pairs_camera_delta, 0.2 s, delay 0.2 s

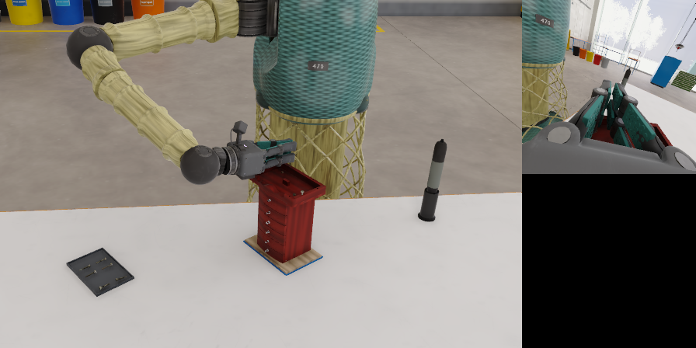R 62 -55 1349, 85 -15 51, 52 42 -74, 6. Base. Camera 854, 3 -87 -49

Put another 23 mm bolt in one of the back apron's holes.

position x=+1 y=+5 z=+3 grip=-6 | base forward=+0 left=+0 turn_left=+0.0
